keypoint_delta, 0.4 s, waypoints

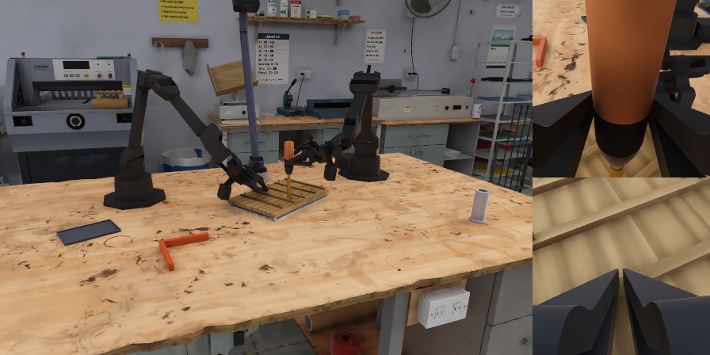R -3 427 1256, 66 67 34, 46 0 -89, 3. L 75 310 1196, -93 32 -18, -19 0 98, 30. Camera 1230, 0 29 96, 100 -1 0

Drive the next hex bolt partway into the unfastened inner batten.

R500500500500500501500500501 L499475504502498473503497494
